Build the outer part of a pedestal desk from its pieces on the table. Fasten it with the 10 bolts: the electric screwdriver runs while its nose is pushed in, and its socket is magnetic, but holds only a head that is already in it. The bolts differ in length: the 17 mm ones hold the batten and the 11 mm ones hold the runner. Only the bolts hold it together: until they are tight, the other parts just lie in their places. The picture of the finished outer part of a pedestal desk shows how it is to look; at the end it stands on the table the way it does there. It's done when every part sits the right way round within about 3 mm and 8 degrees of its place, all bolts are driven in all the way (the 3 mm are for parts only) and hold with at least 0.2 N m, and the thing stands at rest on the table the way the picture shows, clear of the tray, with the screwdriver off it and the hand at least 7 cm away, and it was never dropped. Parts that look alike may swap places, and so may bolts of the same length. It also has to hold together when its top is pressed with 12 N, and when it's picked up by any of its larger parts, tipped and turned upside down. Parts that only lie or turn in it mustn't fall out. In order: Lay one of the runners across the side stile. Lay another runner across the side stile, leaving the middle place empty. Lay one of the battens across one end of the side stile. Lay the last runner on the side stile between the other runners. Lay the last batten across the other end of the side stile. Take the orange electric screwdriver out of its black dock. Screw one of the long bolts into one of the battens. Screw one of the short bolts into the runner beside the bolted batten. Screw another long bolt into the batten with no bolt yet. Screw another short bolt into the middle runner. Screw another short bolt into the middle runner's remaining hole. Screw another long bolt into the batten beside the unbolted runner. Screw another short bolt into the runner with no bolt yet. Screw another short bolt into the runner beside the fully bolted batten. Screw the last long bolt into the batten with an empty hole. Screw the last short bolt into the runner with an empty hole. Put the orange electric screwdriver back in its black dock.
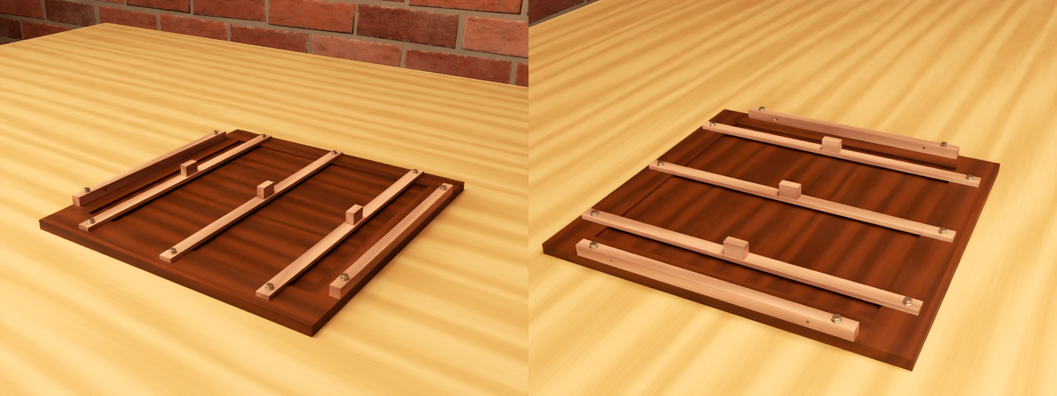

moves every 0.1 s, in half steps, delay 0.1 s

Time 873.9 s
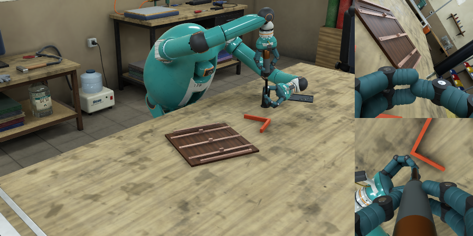C524 R597631686511599509401511497021t500480645i512517646m488518645e521599675 L599673690416514448458423548000t500505629i512496630m488495630e625672791

hold
hold
hold
hold
hold
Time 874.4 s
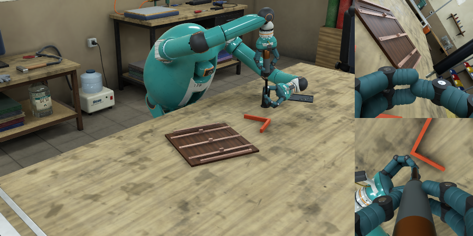C524 R597631686511599509401511497021t500480645i512517646m488518645e521599675 L599673690416514448458423548000t500505629i512496630m488495630e625672791

hold
hold
hold
hold
hold
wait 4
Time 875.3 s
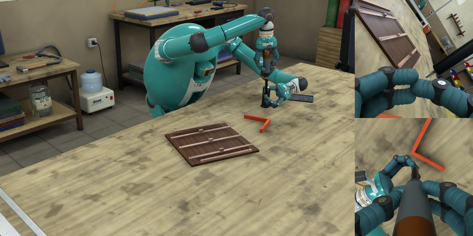C524 R597631686511599509401511497021t500480645i512517646m488518645e521599675 L599673690416514448458423548000t500505629i512496630m488495630e625672791

hold
hold
hold
hold
hold
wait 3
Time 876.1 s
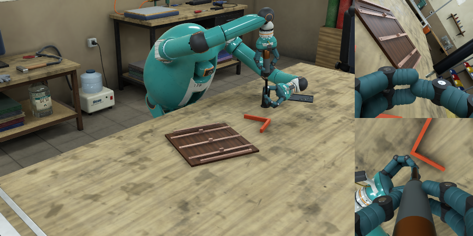C524 R597631686511599509401511497021t500480645i512517646m488518645e521599675 L599673690416514448458423548000t500505629i512496630m488495630e625672791

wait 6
Rm500487496
hold
hold
hold
Rt500515494m500487495
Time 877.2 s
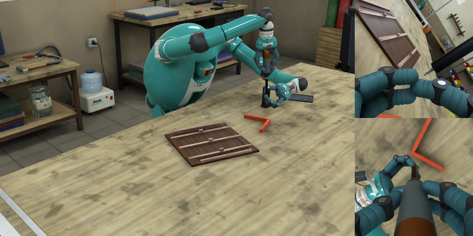C524 R597631686511599509401511497021t500480645i512517646m488519646e521599675 L599673690416514448458423548000t500505629i512496630m488495630e625672791

hold
hold
hold
hold
hold
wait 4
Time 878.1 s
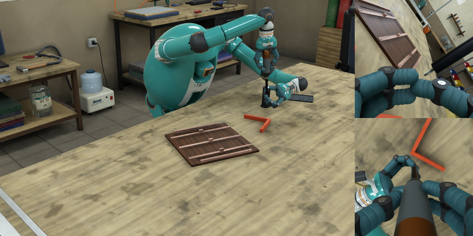C524 R597631686511599509401511497021t500480645i512517646m488519646e521599675 L599673690416514448458423548000t500505629i512496630m488495630e625672791

hold
hold
hold
hold
hold
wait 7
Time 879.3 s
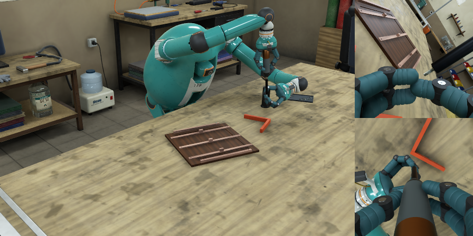C524 R597631686511599509401511497021t500480645i512517646m488519646e521599675 L599673690416514448458423548000t500505629i512496630m488495630e625672791

hold
hold
hold
hold
hold
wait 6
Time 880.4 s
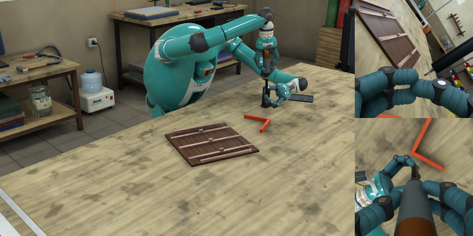C524 R597631686511599509401511497021t500480645i512517646m488519646e521599675 L599673690416514448458423548000t500505629i512496630m488495630e625672791

hold
hold
hold
hold
hold
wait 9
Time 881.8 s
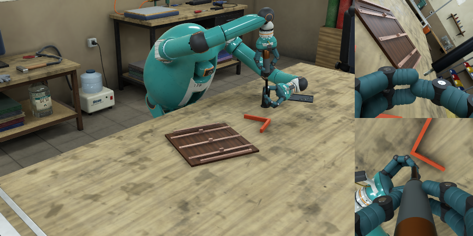C524 R597631686511599509401511497021t500480645i512517646m488519646e521599675 L599673690416514448458423548000t500505629i512496630m488495630e625672791

hold
hold
hold
hold
hold
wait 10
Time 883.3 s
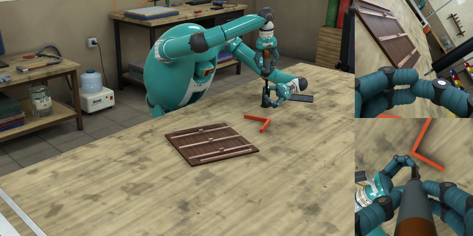C524 R597631686511599509401511497021t500480645i512517646m488519646e521599675 L599673690416514448458423548000t500505629i512496630m488495630e625672791

Ri500491497
hold
hold
hold
hold
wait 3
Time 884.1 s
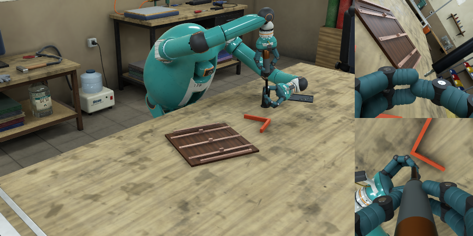C524 R597631686511599509401511497021t500480645i512517646m488519646e521599675 L599673690416514448458423548000t500505629i512496630m488495630e625672791

hold
hold
hold
hold
hold
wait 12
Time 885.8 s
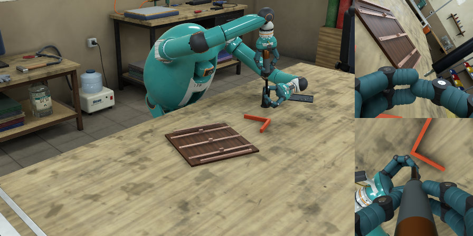C524 R597631686511599509401511497021t500480645i512517646m488519646e521599675 L599673690416514448458423548000t500505629i512496630m488495630e625672791

hold
hold
hold
hold
hold
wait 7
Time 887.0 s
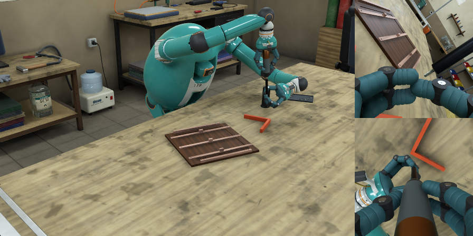C524 R597631686511599509401511497021t500480645i512517646m488519646e521599675 L599673690416514448458423548000t500505629i512496630m488495630e625672791

hold
hold
hold
hold
hold
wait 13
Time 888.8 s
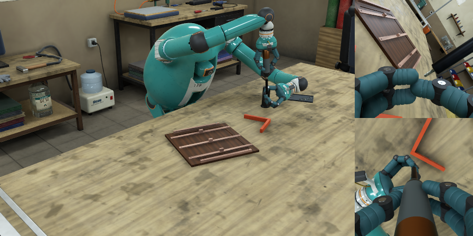C524 R597631686511599509401511497021t500480645i512517646m488519646e521599675 L599673690416514448458423548000t500505629i512496630m488495630e625672791

hold
hold
hold
hold
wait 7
Ri500490496
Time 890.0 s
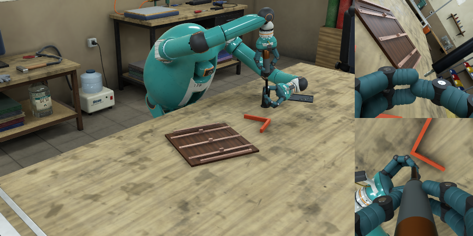C524 R597631686511599509401511497021t500480645i512517646m488519646e521599675 L599673690416514448458423548000t500505629i512496630m488495630e625672791

hold
hold
hold
hold
hold
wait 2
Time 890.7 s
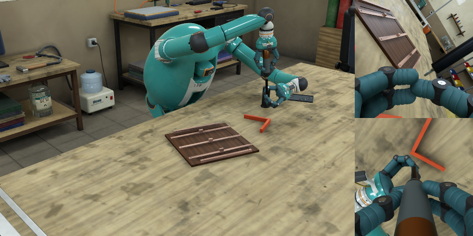C524 R597631686511599509401511497021t500480645i512517646m488519646e521599675 L599673690416514448458423548000t500505629i512496630m488495630e625672791

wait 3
R500494500 L506502505
R497490500 L516502512503500500500
R493488500 L527502527513498499500
R485486497 L537502541523494499500
R474492491499502502500 L539502558537490500500
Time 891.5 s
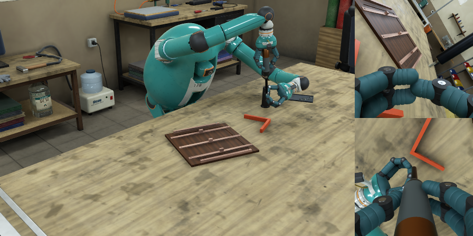C524 R596630686511599509401511497021t500480645i512517646m488519646e520599675 L602673693416517448457421544000t500505629i512496630m488495630e627671793

R465500487 L539502568550486499500
R455508484498500503500 L539502573556486498500
R449512482496498505500 L540500574558486498500
R447514481 L542498572558484498500
R446518478499500504500 L542496568556482498500
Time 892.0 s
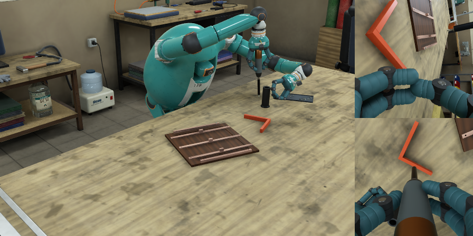C524 R586631683509599506400509497021t500480645i512517646m488519646e511599671 L614674711423541452453412499000t500505629i512496630m488495630e637662810

R448520477496500505500 L541496569554480497500
R451524479496500505500e455504484 L541496569555476496500
R451526482496500505500 L539502568554472494500t500501500i500499500m500500499
R450528481496500505500 L537506564550470492500t500503500i500497500m500497500
R450530481496500505500 L537512564547468490500t500505500i500495500m500496500
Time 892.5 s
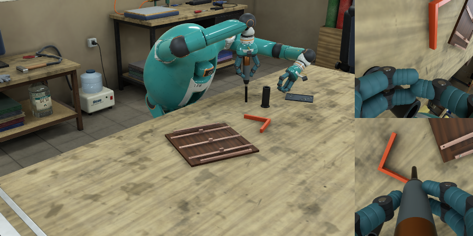C524 R572637677505600504400505497021t500480645i512517646m488519646e498602665 L626674730435567464456428446000t500505629i512496630m488495630e643647822

R452532485 L537520564547464487500e503452540
R452532485498500503500 L533524563544462487500i500496501m500497501
R451534482496500505500 L531522562541460485500t500502500
R457538484498500506500i500491497 L531524567539458484500
R469536488499500504500 L532520568536458481500m500499500
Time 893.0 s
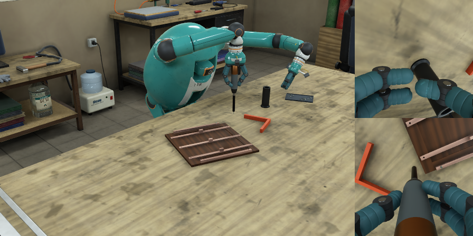C524 R558647672502600501400502497021t500480645i512517646m488519646e485605662 L636680748455586477476464410002t500510629i512491631m488491631e644635834

R483536493 L535524567536456481500
R494532498 L539524563533458482500
R498526499 L533522553529464484500
R500520497 L526518546525470486500
R498514499 L517512532517480490500
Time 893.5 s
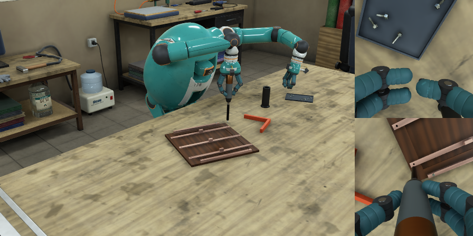C524 R553656670500600500400500497021t500480645i512517646m488519646e480609661 L646687766477597493511495401003t500511629i512490631m488490631e643628843

R497508500 L511508518509488494500
R500504500 L506504509505494496500
hold
hold
hold
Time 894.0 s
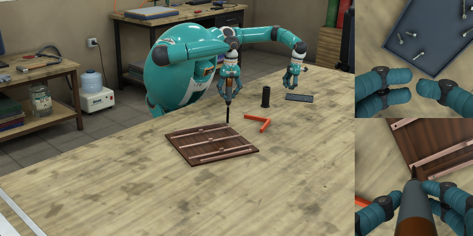C524 R553659670500600500400500497021t500480645i512517646m488519646e480610661 L649689771483598499522503402004t500511629i512490631m488490631e643627844

R499496502498500499500
hold
R500498500
hold
hold
